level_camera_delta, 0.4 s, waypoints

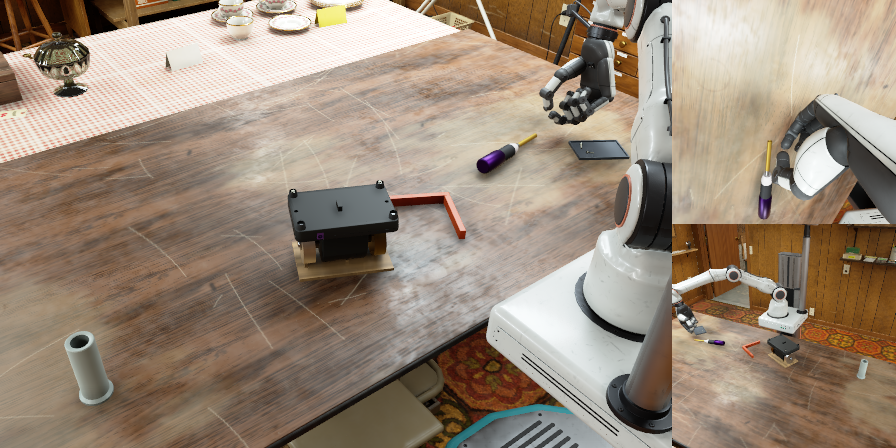R 487 702 1361, -76 57 -32, 61 79 -3, 0, tips 25 53 154, 26 81 156, 9 62 105, -14 57 93, -31 56 84. Camera 766, 0 60 80, 100 0 0

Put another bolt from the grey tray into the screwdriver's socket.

R520502503481539476500t500500500i500500500m500500500r500500500l501500500
